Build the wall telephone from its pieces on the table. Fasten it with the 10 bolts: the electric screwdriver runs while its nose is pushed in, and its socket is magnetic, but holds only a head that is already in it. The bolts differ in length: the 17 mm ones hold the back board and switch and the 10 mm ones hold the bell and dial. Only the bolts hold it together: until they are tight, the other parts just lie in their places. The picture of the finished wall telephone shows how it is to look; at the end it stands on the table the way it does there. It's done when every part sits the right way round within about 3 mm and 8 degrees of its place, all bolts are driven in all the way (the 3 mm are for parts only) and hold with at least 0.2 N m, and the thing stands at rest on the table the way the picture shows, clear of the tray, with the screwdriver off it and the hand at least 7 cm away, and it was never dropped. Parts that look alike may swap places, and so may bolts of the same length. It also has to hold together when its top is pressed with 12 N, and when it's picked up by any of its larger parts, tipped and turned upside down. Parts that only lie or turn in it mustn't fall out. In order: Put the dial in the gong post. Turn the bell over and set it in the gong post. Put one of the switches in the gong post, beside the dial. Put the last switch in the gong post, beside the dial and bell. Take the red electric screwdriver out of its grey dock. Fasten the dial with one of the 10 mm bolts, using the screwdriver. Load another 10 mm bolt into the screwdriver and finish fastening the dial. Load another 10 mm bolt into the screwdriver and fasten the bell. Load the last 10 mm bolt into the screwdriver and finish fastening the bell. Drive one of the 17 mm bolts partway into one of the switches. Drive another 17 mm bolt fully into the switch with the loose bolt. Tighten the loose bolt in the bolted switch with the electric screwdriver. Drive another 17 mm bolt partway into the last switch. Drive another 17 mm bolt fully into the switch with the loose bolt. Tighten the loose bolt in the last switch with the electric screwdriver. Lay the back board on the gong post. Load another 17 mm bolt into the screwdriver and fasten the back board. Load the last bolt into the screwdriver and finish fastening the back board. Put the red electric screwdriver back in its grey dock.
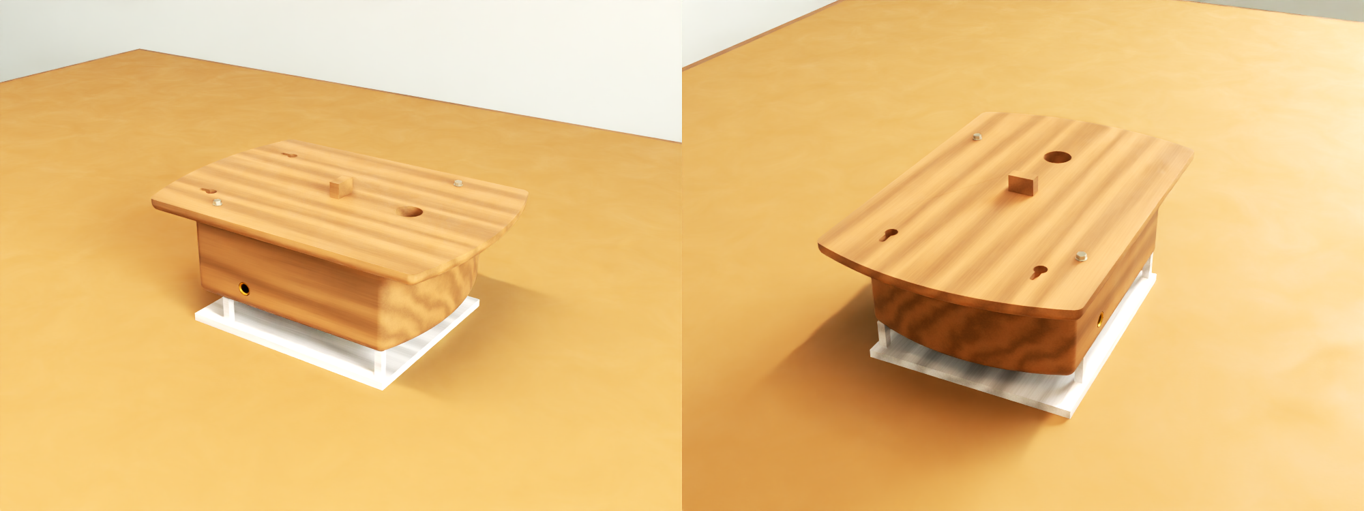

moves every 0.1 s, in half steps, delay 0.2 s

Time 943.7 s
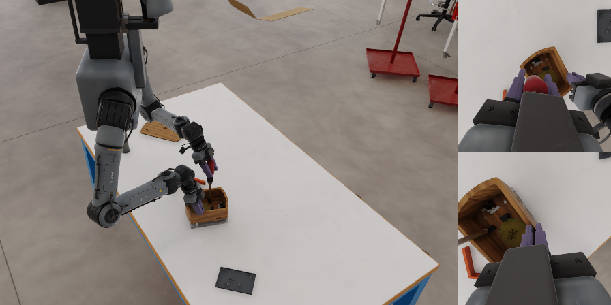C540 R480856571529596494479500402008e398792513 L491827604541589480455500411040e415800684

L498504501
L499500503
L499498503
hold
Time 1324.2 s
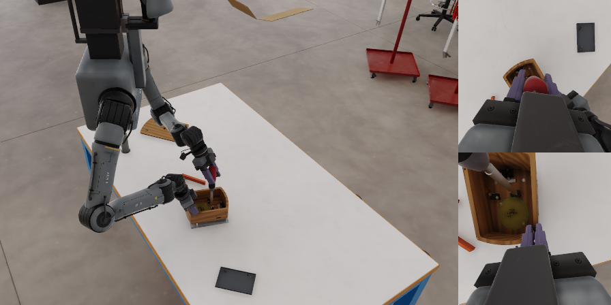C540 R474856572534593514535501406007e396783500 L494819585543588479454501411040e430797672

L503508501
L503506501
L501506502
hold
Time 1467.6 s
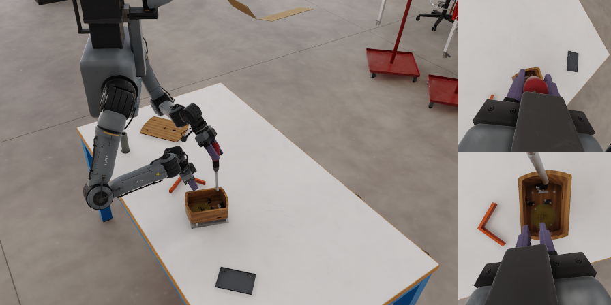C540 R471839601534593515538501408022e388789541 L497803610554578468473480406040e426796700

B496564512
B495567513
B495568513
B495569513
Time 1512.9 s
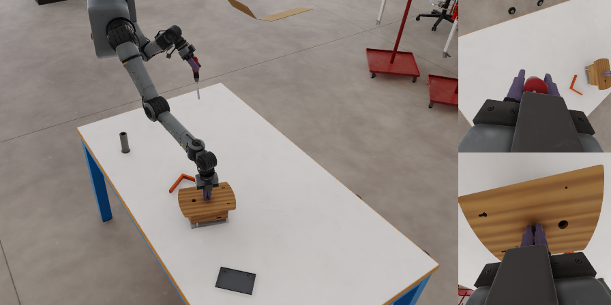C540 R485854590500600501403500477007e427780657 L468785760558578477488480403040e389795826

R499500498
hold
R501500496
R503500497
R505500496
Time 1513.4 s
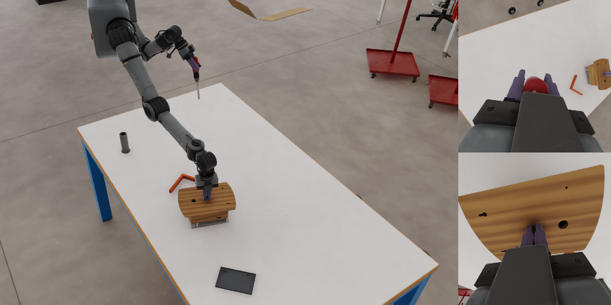C540 R485854590500600501403500477007e427780657 L468785760558578477488480403040e389795826

R506500498
R506500500
R504500501
R503500503
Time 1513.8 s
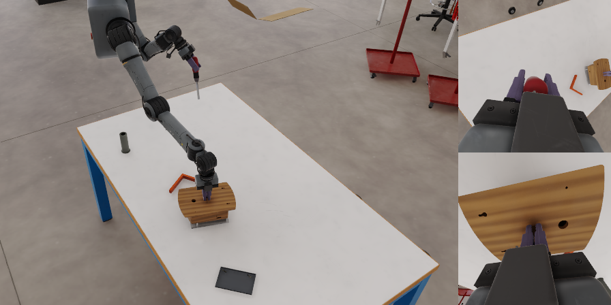C540 R485854590499600501403499477007e427779657 L468785760558578477488480403040e389795826

R501500502
R498500501
R497500499500498500500
R499500496
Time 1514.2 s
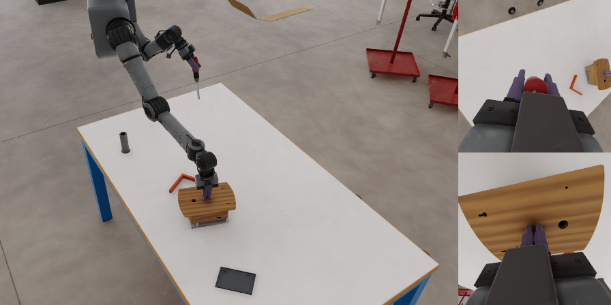C540 R485854590500600501403500477007e427780658 L468785760558578477488480403040e389795826

R501500496498502501500
R502500495
R504502494
R503502497500500500500
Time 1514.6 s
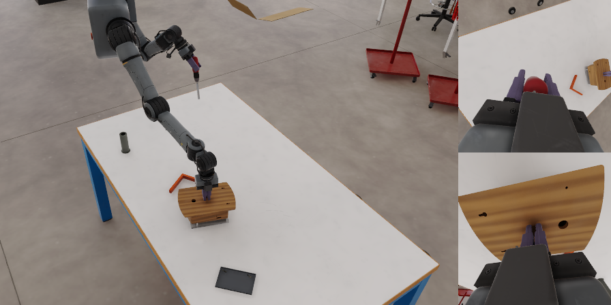C540 R485854590499600501403500477007e427780657 L468785760558578477488480403040e389795826

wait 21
R501500497
R501502497498500501514
R501502497498500501513
hold
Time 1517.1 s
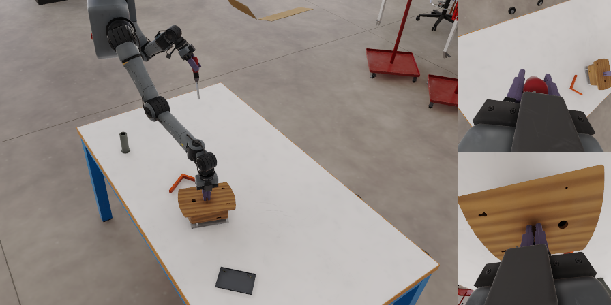C540 R485854590499600501403499477007e427779657 L468785760558578477488480403040e389795826

hold
hold
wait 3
R502502499
hold
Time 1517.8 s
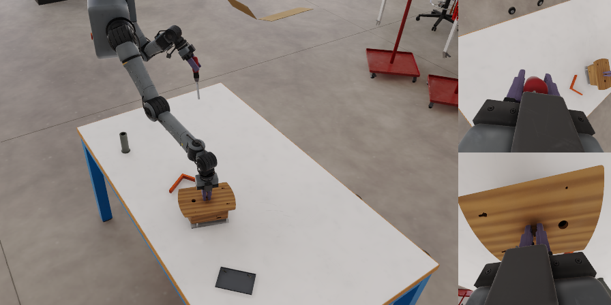C540 R485855590499600501403499477020e427779657 L468785760558578477488480403040e389795826

R501492502
R501478502
R502470499
R500466500
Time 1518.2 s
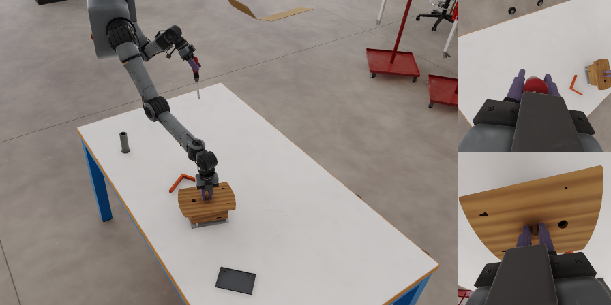C540 R485852590499600500403499477020e427780658 L468785760558578477488480403040e389795826

R501474502
R501488502
R500498500
hold
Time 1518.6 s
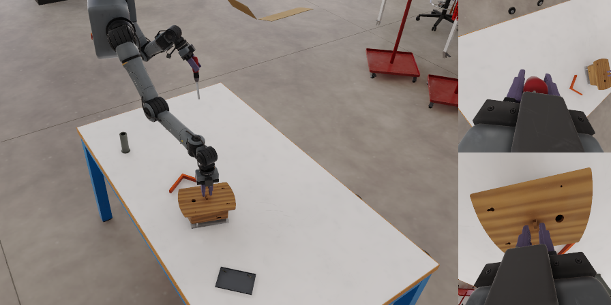C540 R485847591499600500403499477020e426781658 L468785760558578477488480403040e389795826

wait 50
R500498500
R500490500e497490499 L500488500e500488500
R500474500e497474499 L500472500e500472500
R502462499e499462498 L500460500e500462500
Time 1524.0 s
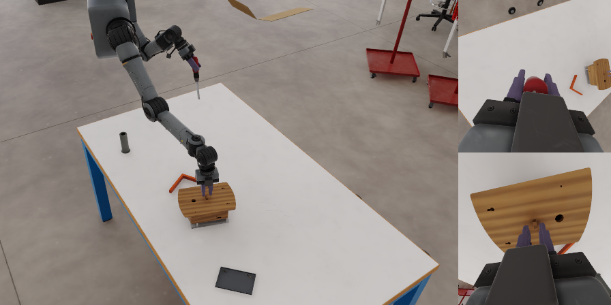C540 R485847590499600500403499477020e426780658 L468785760558578477488480403040e390795826

R502462499e500462500 L500462500e500462500
R500474500e500472500 L500472500e500472500
L500488500
hold
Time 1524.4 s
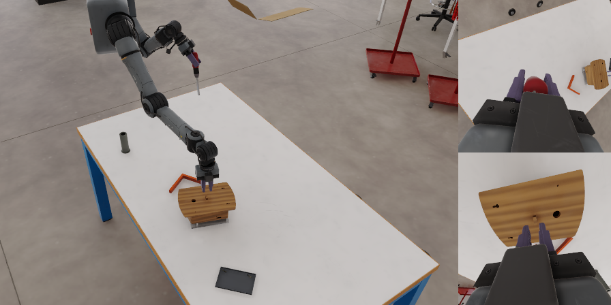C540 R485839590499600500403499477020e426773658 L468777760558578477488480403040e390787826

R500498500
hold
hold
hold
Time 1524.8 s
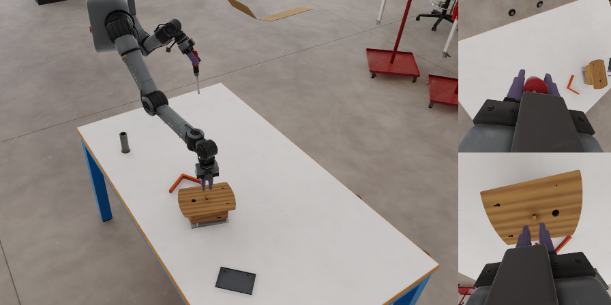C540 R485838590499600500403499477020e426773658 L468776760558578477488480403040e390787826

hold
R500500500
B503497498
B509493495
B515489492
B521485489
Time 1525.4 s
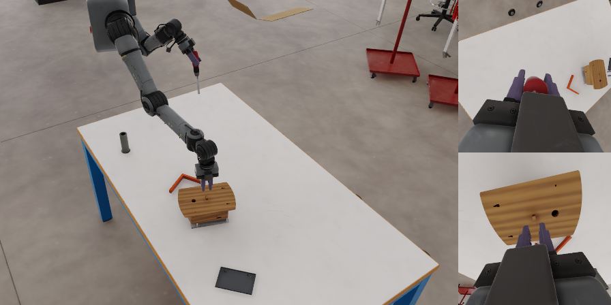C540 R485839589499600501402499478020e427773657 L470777758558578477487480403040e392787825

B526481486
B531477483
B536474481
B540470479
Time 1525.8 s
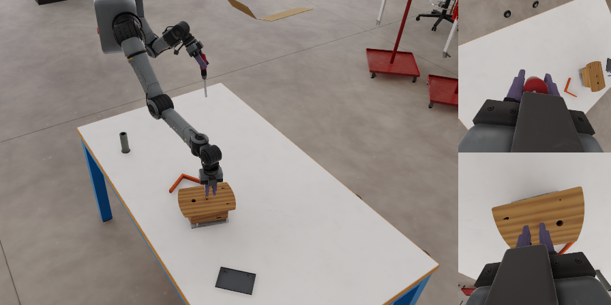C540 R491839579499600501402499482020e436773649 L483776749557578474483480403040e408787819

B544467476
B547465474
B550463473
B552460472
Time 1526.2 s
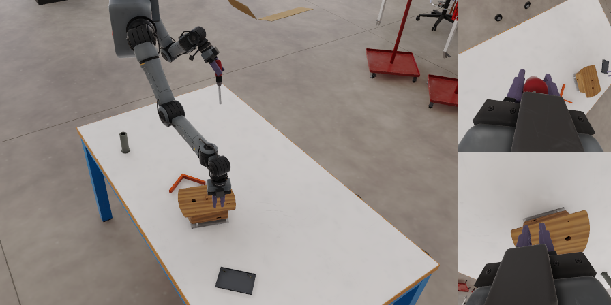C540 R500838560499600501401499489020e450773635 L504776730555578470476480405040e434787806

B554459471
B555458470
B555458469
B555457469
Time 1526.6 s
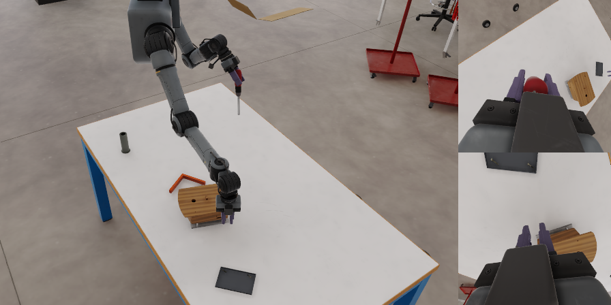C540 R510838537499600501400499498020e466773615 L529776706552578465468480407040e466787787

B555458470
B554459471
B553461472
B550462473
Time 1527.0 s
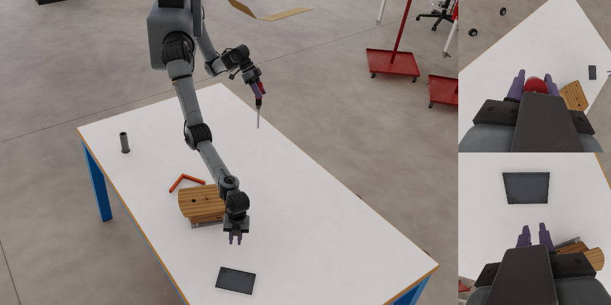C540 R517838511499600501400499508020e481773593 L552776678548578461459480411040e497787765

B547464474
B543467476
B540471478
B536474481
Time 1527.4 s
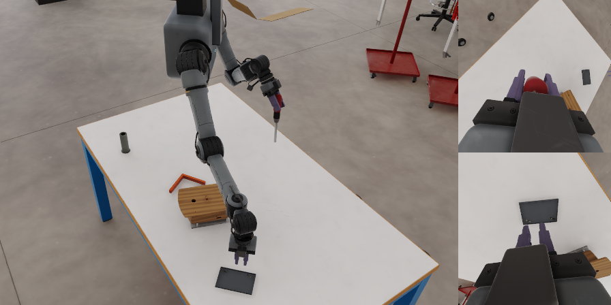C540 R521838489499600501401499516020e491773574 L569776652545578457452480414040e522787743

B531477484
B525481486
B520485489
B515489492
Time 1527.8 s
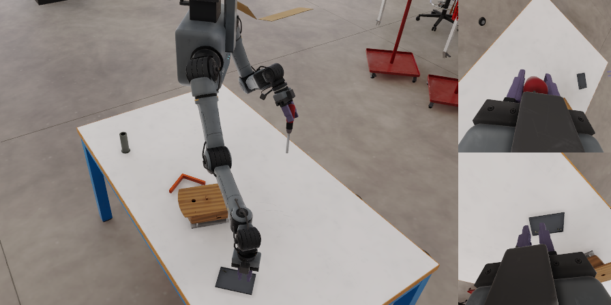C540 R523838474499600501402499521020e498773561 L580776634543578454448480417040e537787728

B510493495
hold
hold
hold
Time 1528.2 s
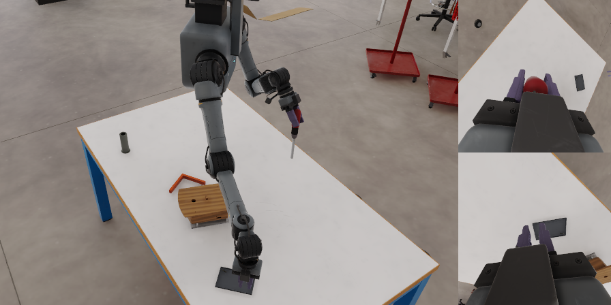C540 R524838469499600501403499523020e500773556 L583776628542578454446480418040e542787723

hold
hold
hold
hold
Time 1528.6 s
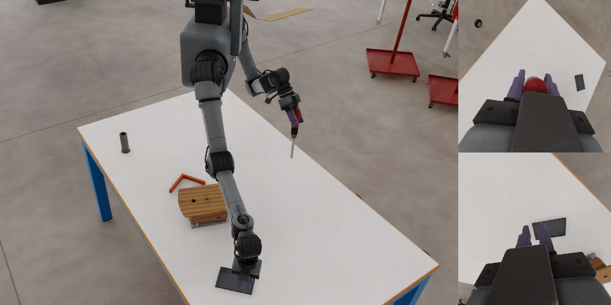C540 R523838470499600501403499523020e500773556 L583776629542578454446480418040e542787723

hold
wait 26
R499502501500502500503
R497506506499508501500
R493510513499518504497
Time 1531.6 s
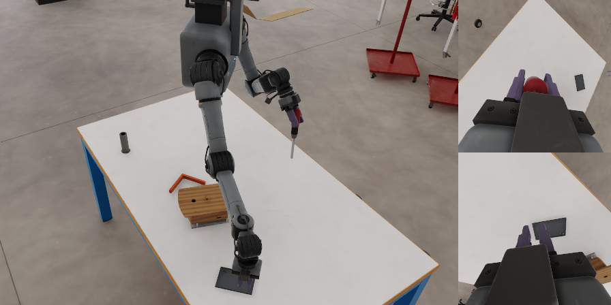C540 R523838470499600501403499523020e500773557 L583776629542578454446480418040e542787723

R490518521497528506500
R486524528497536508496
R482528535497544508500
R482528538496550510500
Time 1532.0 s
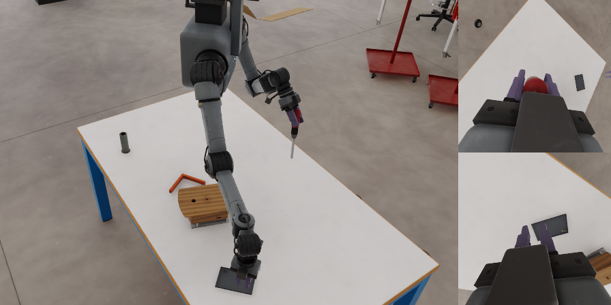C540 R521842474495600500409495542016e498776561 L583776629542578454446480418040e542787723

R480528540496550510500
R480528540496550510497
R482528538497550511500
R482528538497550511500
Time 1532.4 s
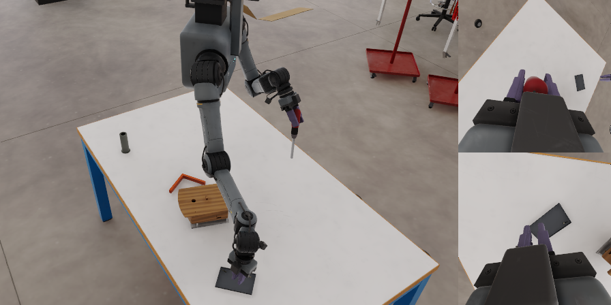C540 R516848483488599500433492574013e495781567 L583776629542578454446480418040e542787723

R483528537494550511500
R482530538494550511500
R480530537497550511500
R482528535497550511496
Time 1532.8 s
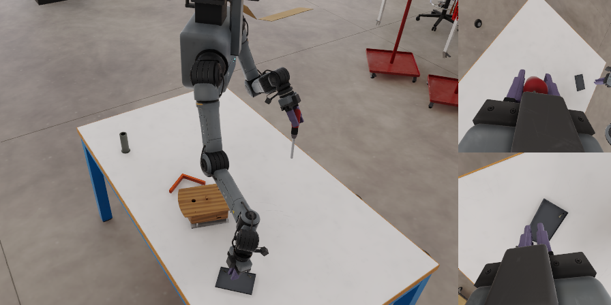C540 R512855491480598503467490594013e494783571 L583776629542578454446480418040e542787723

R483528537496550510500
R482528538496550510500
R482528541496550510505
R483528540496550510508
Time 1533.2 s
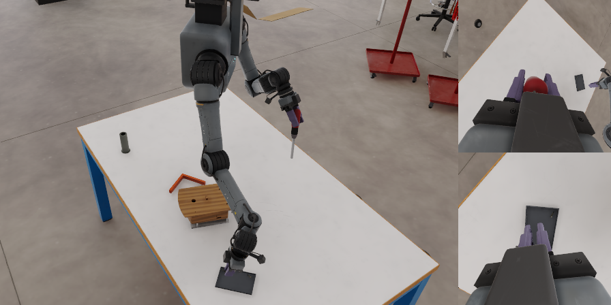C540 R507861500474596509506492599009e495784572 L583776629542578454446480418040e542787723

R482528541497550511500
R485526538497546511500
R486522534497540508500
R489518528497532506500
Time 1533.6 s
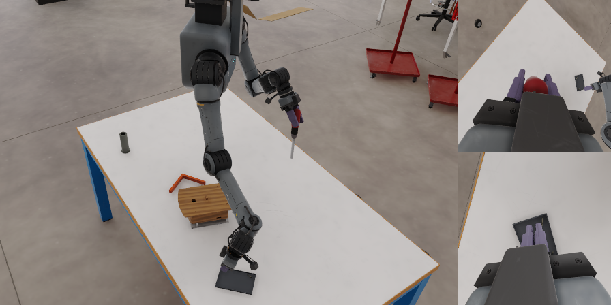C540 R503867509472594517543497590007e497784573 L583776629542578454446480418040e542787723

R493514521497522506500e501502507
R497508511499514504500
R499504504
hold
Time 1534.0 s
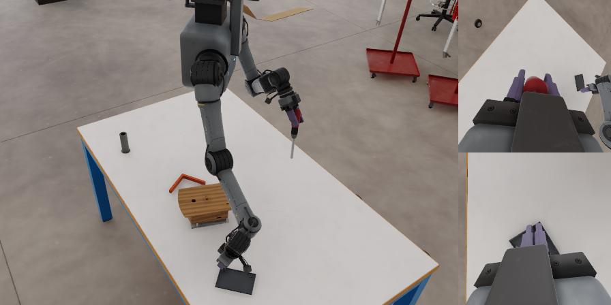C540 R502871514472594521560501580007e498784575 L583776629542578454446480418040e542787723

hold
hold
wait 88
R501506499
R503514497
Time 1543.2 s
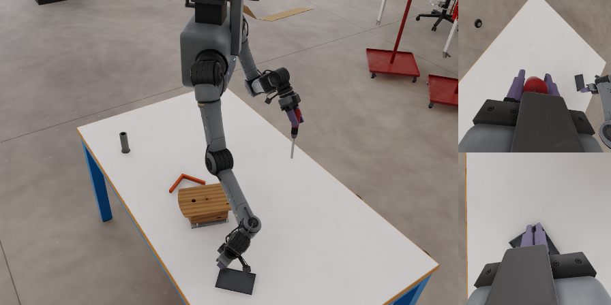C540 R501871514472594521560501580007e498784575 L583776629542578454446480418040e542787723

R504522499
R504528499500502500500
R503526500
R503516500
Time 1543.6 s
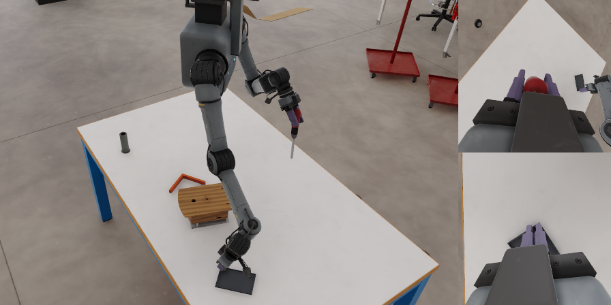C540 R502875514472594521560500580007e502783573 L583776629542578454446480418040e542787723

R501508501
hold
hold
hold
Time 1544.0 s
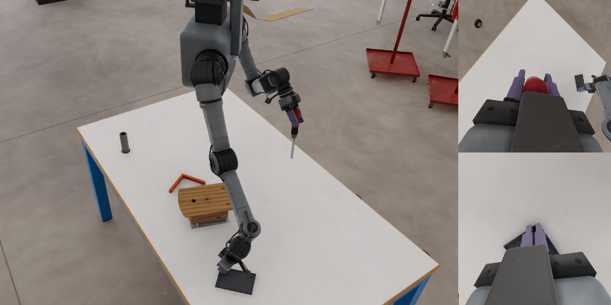C540 R502878514472594521561500579007e503782572 L583776629542578454446480418040e542787723

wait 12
R501502501500500500493
hold
hold
hold
hold
hold
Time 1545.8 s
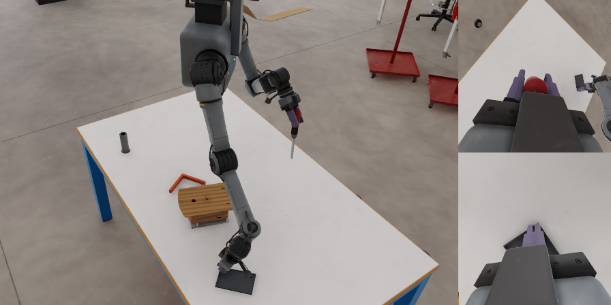C540 R503878514472594521561501579002e503782572 L583776629542578454446480418040e542787723

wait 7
R499498501
R499490501
R503478500500496500500
R511466500497490500500
R525460500496482499500
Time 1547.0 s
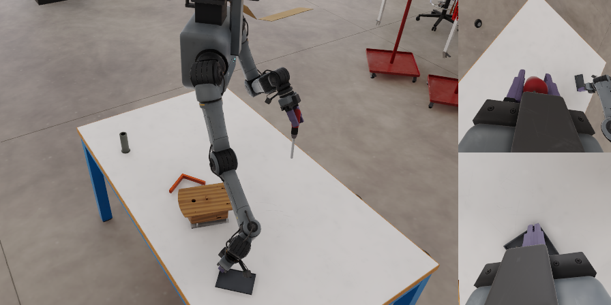C540 R502876514472594521560501580002e502783574 L583776629542578454446480418040e542787723

R541460501494474500500
R557462500493464501500
R566464501492454500500e477510514
R572462501490450499500
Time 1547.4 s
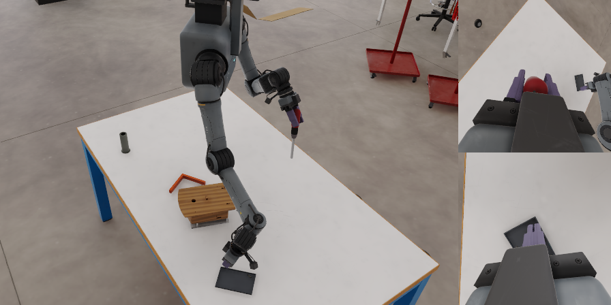C540 R509867514469594512546504589002e498786578 L583776629542578454446480418040e542787723

R574462503490450499500
R576462500490450499500
R576460500490450499500
R575462501490450499500
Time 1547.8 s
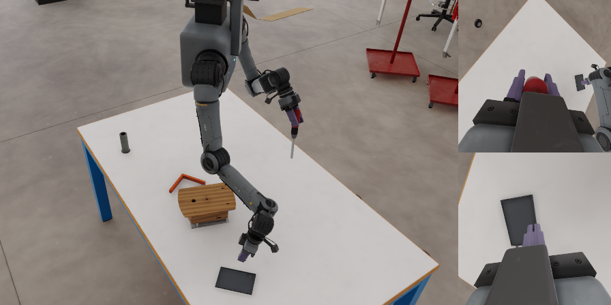C540 R525859514469595492510512599002e494787579 L583776629542578454446480418040e542787723

R576462500489450500500
R578462501489450500500
R579460500489450497500
R578460498489450497500
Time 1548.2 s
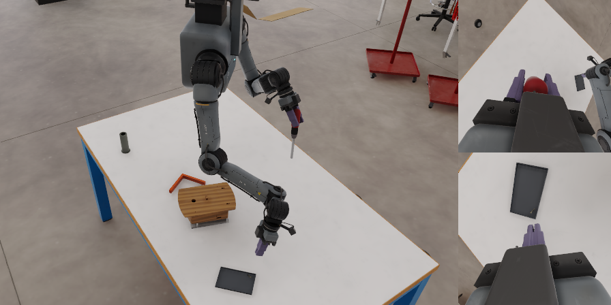C540 R543850514475593473472520594002e492786577 L583776629542578454446480418040e542787723

R579462500490450499500
R581462504490450499500
R579462506487450499500
R579462506487450499500
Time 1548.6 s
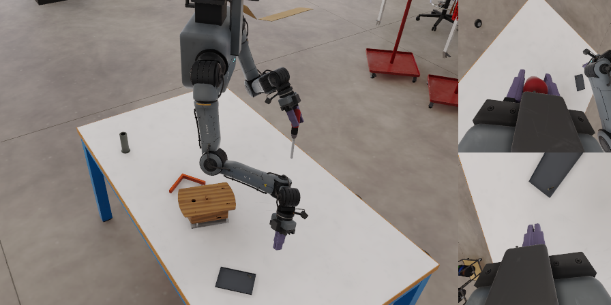C540 R561841514490590459438527574002e494786577 L583776629542578454446480418040e542787723

R579462506490450499500
R581462504490450499500e509504511
R581462504489450497500
R579464506489450497500
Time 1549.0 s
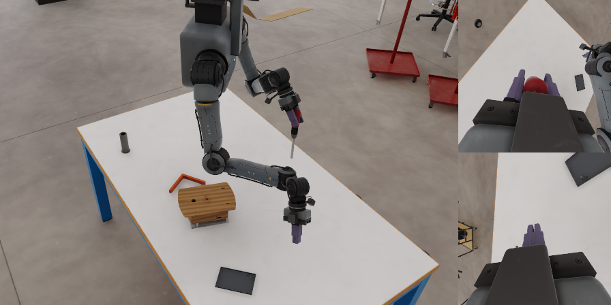C540 R579833515508586450416532543002e496787579 L583776629542578454446480418040e542787723

R582462508490450499500
R581460510490450499500
R579460508489450497500
R572466507489454497500
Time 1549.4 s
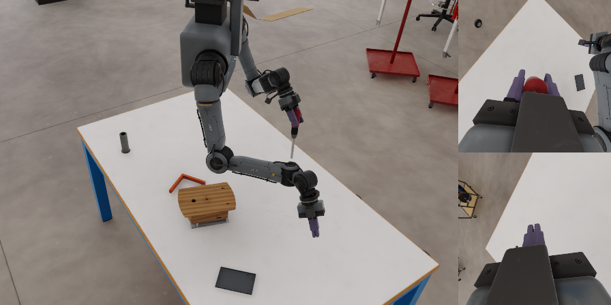C540 R597824517528582450406535505002e502787582 L583776629542578454446480418040e542787723

R562470506490460499500
R548476506493468499500
R531484503497478500500
R517492503497488500500
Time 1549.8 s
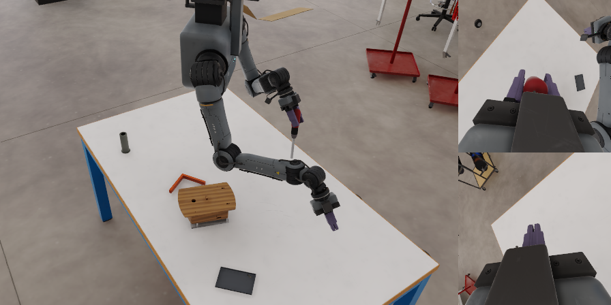C540 R612817518545578456411535471002e509786585 L583776629542578454446480418040e542787723

hold
R500498500500500500500
hold
hold
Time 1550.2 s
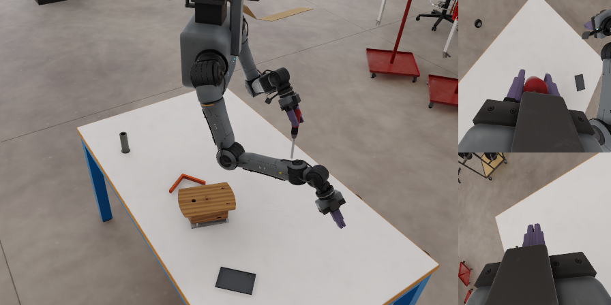C540 R615815519548577459414534463002e510786585 L583776629542578454446480418040e542787723

hold
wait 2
R501494499 L500492500
R500480500e499480496 L500480500e500480500
R500466500e497462497 L500464500e497464503
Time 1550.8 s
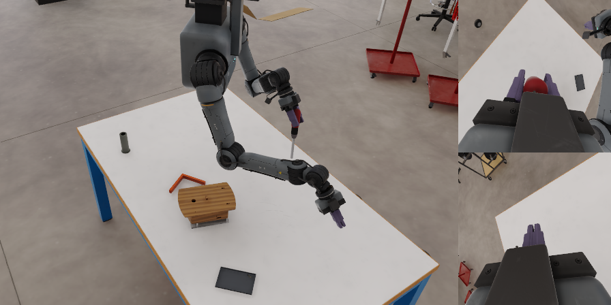C540 R615814519548577459413535464002e510786585 L583776629542578454446480418040e542787723

R501456499e500450500 L500454500e497452503
R501450501e501446501 L500448500e499446501
R501440501e499438501 L500438500e499438501
R500436500e499428501 L500434500e497430503
